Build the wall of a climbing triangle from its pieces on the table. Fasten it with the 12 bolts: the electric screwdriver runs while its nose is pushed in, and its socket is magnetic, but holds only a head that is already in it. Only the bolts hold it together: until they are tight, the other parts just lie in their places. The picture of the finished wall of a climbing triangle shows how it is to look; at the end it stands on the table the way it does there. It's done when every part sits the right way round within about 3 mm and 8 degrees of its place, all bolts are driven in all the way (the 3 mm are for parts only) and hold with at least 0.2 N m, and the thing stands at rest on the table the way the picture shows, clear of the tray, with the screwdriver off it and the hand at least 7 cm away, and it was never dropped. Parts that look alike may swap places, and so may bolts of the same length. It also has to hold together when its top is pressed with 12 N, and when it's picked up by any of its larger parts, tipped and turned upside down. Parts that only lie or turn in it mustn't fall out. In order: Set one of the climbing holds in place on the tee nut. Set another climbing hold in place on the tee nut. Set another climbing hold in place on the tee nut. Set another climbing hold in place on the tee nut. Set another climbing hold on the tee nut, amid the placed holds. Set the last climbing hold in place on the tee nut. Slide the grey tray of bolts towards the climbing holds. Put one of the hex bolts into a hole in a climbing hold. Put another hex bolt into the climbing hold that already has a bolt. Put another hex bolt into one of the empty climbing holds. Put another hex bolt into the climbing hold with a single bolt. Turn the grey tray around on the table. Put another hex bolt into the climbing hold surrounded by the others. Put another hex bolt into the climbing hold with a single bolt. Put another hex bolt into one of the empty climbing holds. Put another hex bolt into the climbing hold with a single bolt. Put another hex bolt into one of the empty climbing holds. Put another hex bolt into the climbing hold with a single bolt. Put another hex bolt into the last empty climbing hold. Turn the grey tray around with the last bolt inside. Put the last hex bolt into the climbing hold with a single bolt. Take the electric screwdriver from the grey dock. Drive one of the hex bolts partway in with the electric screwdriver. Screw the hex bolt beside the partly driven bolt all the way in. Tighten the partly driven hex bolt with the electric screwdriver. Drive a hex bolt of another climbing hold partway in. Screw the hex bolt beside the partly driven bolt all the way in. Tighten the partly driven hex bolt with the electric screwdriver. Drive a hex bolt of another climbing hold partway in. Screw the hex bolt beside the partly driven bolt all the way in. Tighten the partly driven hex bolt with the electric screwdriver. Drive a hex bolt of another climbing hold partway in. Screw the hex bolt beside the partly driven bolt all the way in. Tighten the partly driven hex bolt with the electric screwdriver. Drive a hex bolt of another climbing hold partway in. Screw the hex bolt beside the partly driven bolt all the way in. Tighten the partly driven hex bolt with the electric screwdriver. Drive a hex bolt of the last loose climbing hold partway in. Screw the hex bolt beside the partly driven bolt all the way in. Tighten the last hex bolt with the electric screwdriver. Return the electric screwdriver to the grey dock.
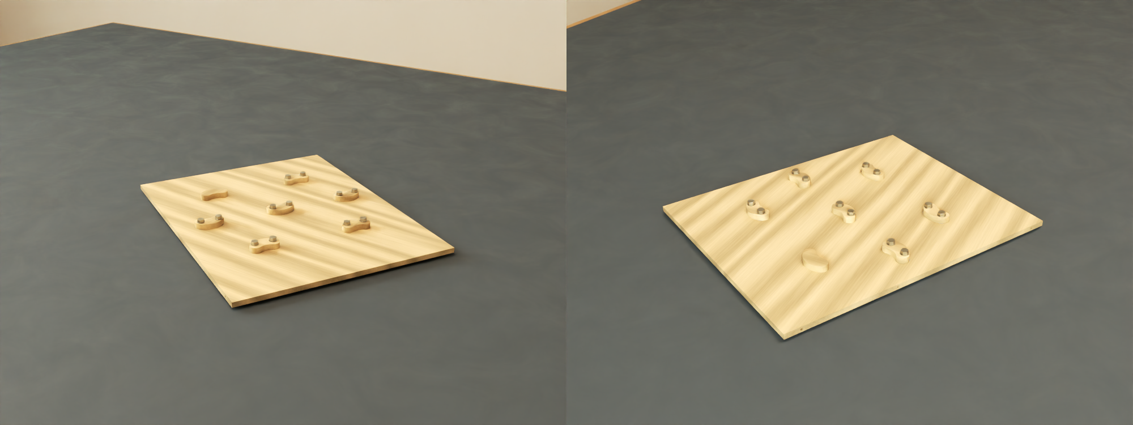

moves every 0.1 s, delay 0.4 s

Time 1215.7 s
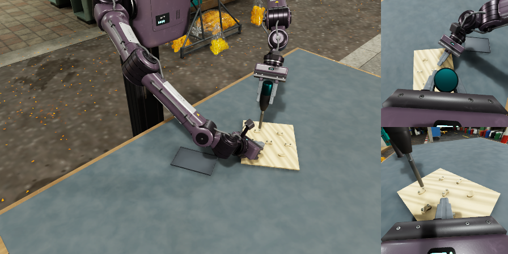C540 R564692453571547552559499419000e459615461 L563656469480582446406500535035e579578579

hold
hold
hold
hold
hold
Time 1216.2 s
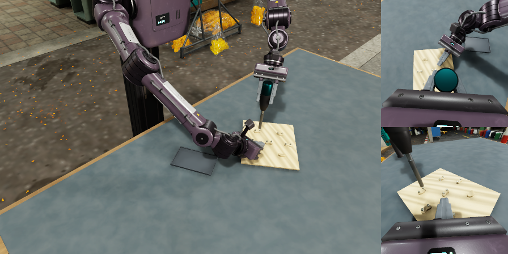C540 R564692453571547552559499419000e459615461 L563656469480582446406500535035e579578579

hold
hold
hold
hold
hold
